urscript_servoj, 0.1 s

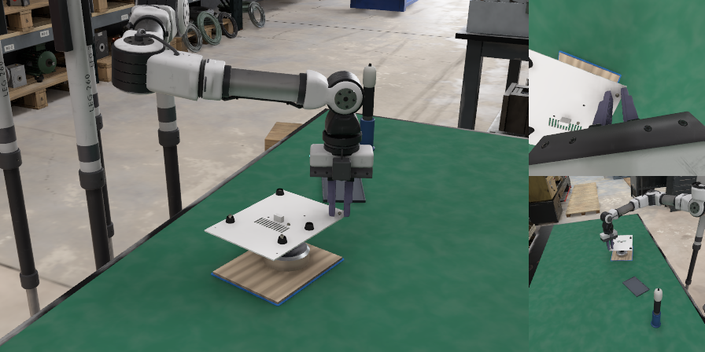R joints 67 86 -97 94 -94 83 -85, 749 -183 110, 0 0 -100, 92 39 0, 16. Torso joints 683. Base. Camera 1153 -1236 670, -43 81 -40, 88 47 -1
servoj([1.1638, 1.5071, -1.6883, 1.6340, -1.6466, 1.4546, -1.4914])
rq_move(218)
set_torso([0.683])
set_base([0.000, 0.000, 0.0000])

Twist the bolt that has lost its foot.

servoj([1.1644, 1.5068, -1.6819, 1.6354, -1.6470, 1.4615, -1.3517])
set_torso([0.681])
